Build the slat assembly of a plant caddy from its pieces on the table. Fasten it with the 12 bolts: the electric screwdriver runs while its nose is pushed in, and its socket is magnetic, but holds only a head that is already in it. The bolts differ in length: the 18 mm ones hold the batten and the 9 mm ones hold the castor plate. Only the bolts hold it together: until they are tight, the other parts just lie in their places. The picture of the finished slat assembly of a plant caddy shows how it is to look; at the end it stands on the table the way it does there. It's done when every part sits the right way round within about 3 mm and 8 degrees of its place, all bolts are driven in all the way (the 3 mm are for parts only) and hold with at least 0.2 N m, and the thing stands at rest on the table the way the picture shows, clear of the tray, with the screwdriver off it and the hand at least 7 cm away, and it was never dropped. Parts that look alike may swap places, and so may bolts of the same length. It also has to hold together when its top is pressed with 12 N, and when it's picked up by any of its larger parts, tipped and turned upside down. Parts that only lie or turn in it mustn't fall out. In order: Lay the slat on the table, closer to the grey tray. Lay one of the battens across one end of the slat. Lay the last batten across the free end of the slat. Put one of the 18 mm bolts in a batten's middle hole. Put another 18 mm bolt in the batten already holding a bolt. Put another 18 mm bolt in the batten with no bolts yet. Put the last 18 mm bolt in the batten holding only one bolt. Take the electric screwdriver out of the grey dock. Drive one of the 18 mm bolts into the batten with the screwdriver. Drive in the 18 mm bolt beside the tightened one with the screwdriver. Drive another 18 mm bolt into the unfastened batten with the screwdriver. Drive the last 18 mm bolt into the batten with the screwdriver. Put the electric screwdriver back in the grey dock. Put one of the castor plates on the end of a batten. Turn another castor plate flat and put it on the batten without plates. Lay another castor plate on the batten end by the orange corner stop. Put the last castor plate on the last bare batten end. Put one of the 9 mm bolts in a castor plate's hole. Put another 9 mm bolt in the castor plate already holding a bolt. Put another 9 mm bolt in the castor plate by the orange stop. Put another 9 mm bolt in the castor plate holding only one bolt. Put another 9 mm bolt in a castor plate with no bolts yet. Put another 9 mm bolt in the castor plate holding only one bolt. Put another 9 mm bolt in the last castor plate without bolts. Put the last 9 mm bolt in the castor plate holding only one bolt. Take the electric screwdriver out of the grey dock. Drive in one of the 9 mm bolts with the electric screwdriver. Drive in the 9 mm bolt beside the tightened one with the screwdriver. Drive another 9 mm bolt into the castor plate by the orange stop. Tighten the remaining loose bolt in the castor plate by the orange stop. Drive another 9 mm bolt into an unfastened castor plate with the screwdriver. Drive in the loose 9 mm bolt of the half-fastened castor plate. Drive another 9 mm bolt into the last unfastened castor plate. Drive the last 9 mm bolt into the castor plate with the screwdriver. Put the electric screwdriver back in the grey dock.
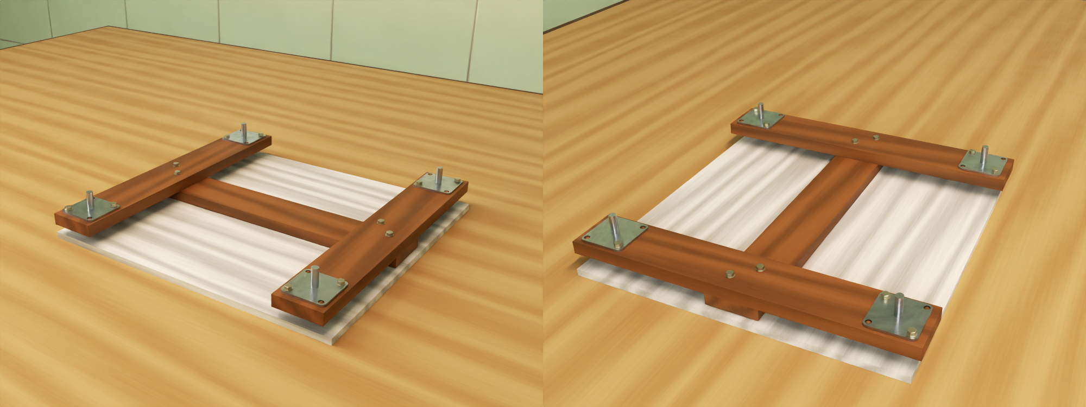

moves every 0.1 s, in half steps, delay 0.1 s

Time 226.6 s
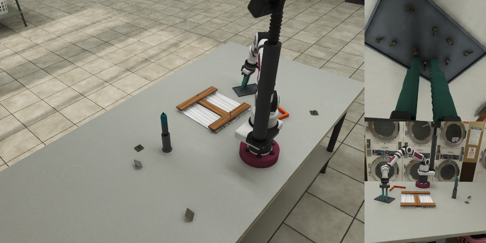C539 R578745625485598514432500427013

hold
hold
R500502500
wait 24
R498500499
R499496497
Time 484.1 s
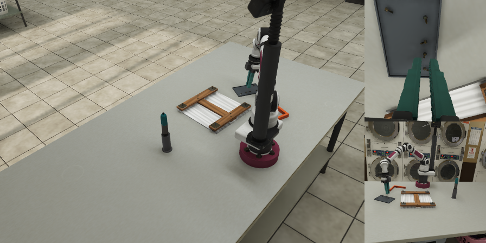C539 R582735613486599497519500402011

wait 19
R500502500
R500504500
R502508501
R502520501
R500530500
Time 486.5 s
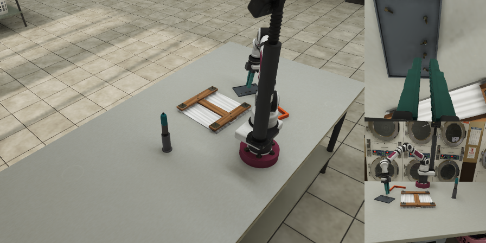C539 R582736613486599497519500402011

R500536500500498500500
R500534500
R501528498
R501518498
R500512500
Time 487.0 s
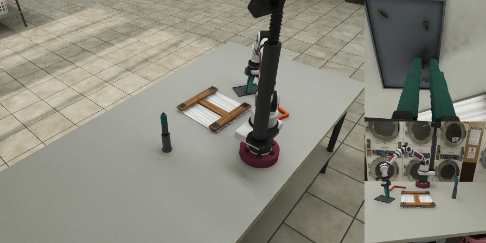C539 R582744613486599497520500402011

R500508500
hold
R500502500
R500502500500500500489
hold
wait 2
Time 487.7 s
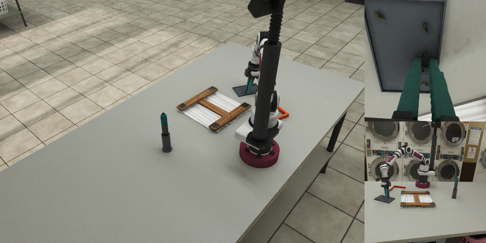C539 R582745613486599497520500402006

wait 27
R500500500
R498494499501500498500
R494484490498500492500
R490476476494498485500
R483472456490496472500
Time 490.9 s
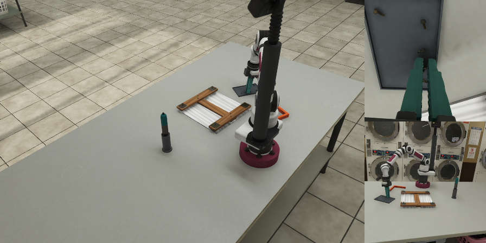C539 R582743612490599497520499402006

R479472438485494456500
R477474426483494443500
R477474421483496439500
R477476421487500436500
R478478424492506434500
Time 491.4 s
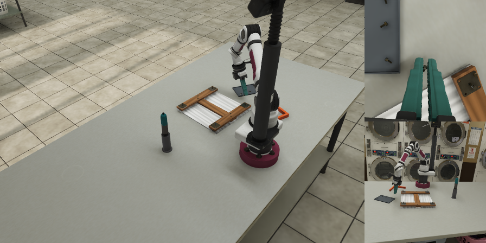C539 R576736595531594486519480404006

R478482427502510433500
R479486429509514437500
R479490438515516447500
R480494448516514458500
R487498466511510472500
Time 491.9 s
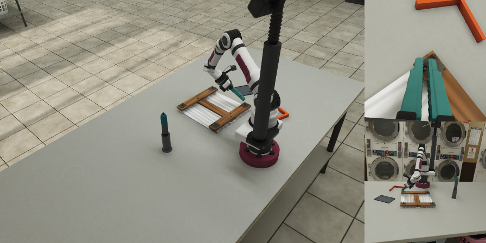C539 R570733578573567486498482402006

R493500483506506485500
R497500494
R499500497
hold
hold
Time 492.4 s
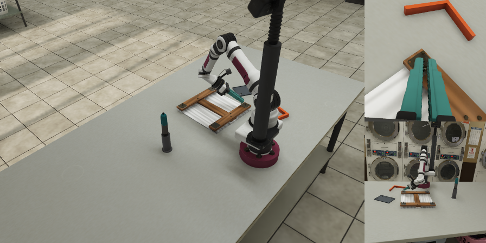C539 R569733574578560485493486401006

hold
hold
hold
hold
hold
hold
hold
hold
R500500500501500498500
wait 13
R499504502
R499508502501500503500
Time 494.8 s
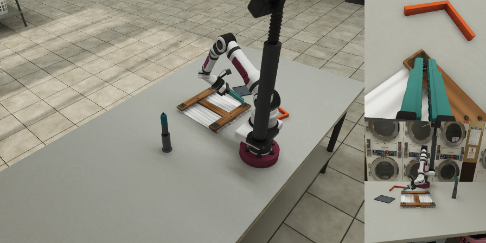C539 R569733574579560486493486401006

R497512501503502504500
R498512499
R500510500
R500508500
hold
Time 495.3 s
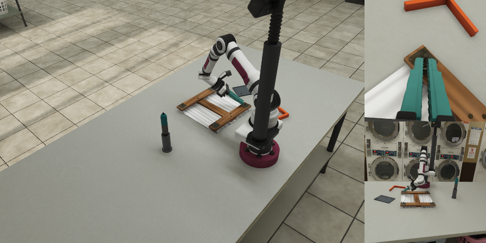C539 R569735574578561486492487401006

R500502500
R501502498499500497500
R500502500500500491500
R500502500500500484500
R499502502497500480500
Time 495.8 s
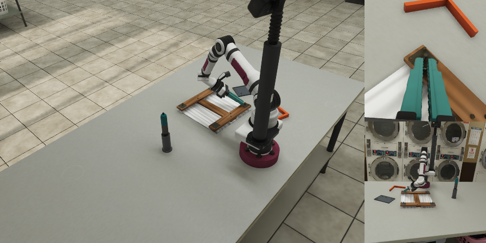C539 R569736574581557486491488401006

R497500501496500478500
R496500500499500477500
R496502500499498481500
R498502499499498488500
hold
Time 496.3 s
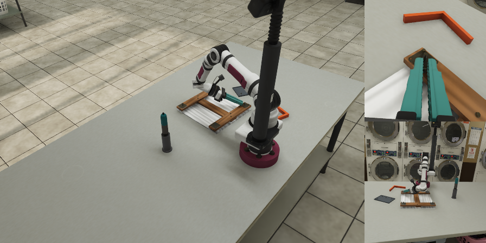C539 R568736574590542485489487401006

R500500500
hold
hold
hold
R500500500498500499500
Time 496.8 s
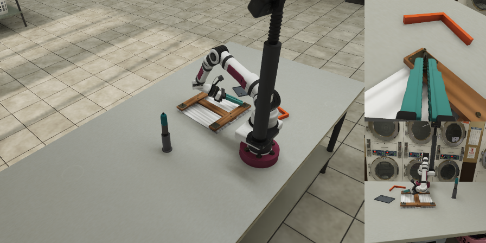C539 R568736574590541485489487401006

hold
hold
hold
hold
hold
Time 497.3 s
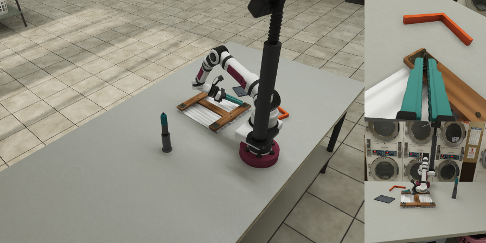C539 R568736574590540485489487401006

hold
hold
hold
hold
hold
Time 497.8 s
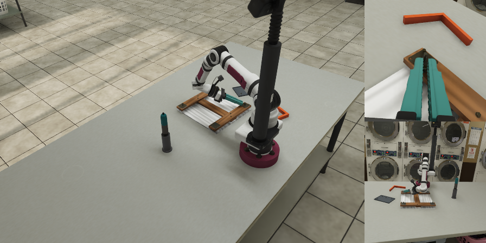C539 R568736574590540485489487401006

hold
hold
hold
hold
hold
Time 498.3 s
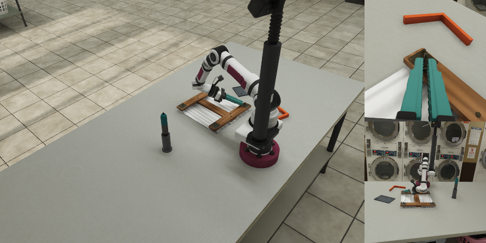C539 R568736574590540485489487401006

hold
hold
hold
hold
hold
